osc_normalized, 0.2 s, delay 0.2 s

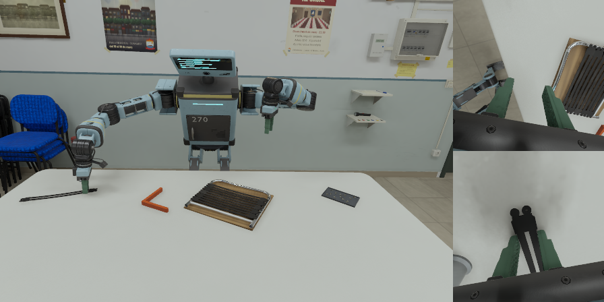R 568 -550 15, 3 -11 -99, 95 30 0, 28. L 440 302 275, 0 0 -100, 89 -45 0, 44. Base. Camera 1630 64 654, -92 3 -38, 2 100 2

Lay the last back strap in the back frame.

[0.005, -0.007, 0.024, 0.000, 0.000, 0.000, 0.69, 0.000, 0.000, 0.000, 0.000, 0.000, 0.000, 0.21, 0.000, 0.000, 0.000]
